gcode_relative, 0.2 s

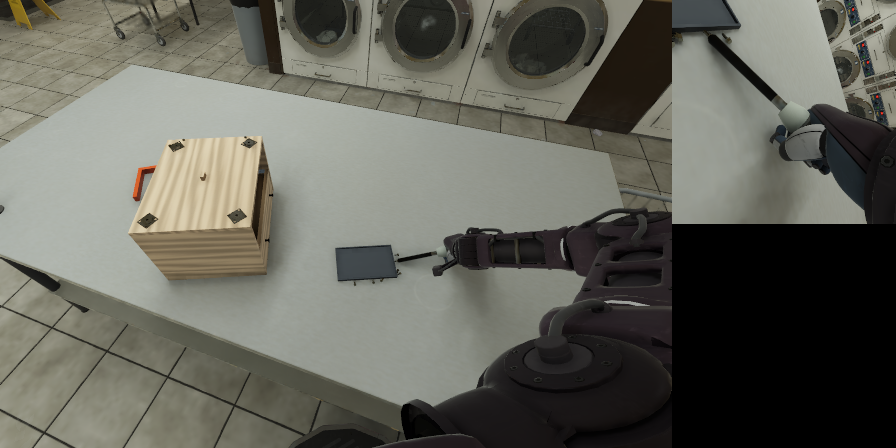R 371 -492 7, -17 -25 -95, 94 -33 -9, 0, tips 30 53 86, 17 30 59, 5 29 59, -7 25 55, -18 24 54. Base. Head -26 51. Camera 118 -37 698, 56 -27 -78, -44 -90 0

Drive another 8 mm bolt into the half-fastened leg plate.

G91 G1 X3.7 Y-1.7 Z-1.0 A-1.2 B-3.3 C1.6 S0.0
